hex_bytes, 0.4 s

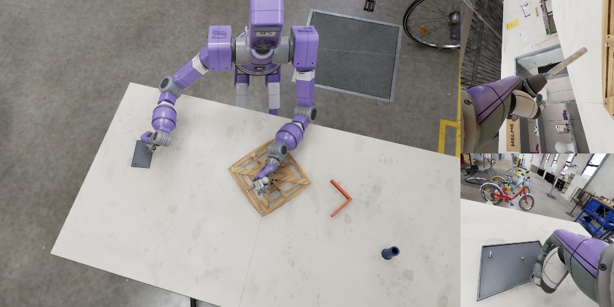R -476 1672 767, -15 98 -14, -70 0 72, 0, tips 18 36 106, 18 58 108, 6 44 74, -10 41 66. L 101 1534 464, 19 23 -96, 90 34 26, 0, tips 35 -64 102, 20 -39 67, 6 -38 66, -9 -35 60. Base. Camera 1689, -3 92 40, 100 3 0

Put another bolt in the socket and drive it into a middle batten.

9008478C282C81E752FA87FF7E2800801810802800800800800800800800800800800800800FFF800800800800800800800800800800800800800800800
